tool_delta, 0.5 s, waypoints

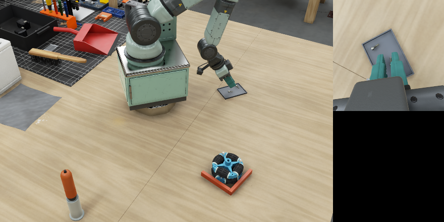R 290 1027 1348, 55 84 5, 10 0 -100, 13. Camera 1082, 0 66 75, 100 0 0

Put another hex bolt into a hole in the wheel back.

R481500526501500498500
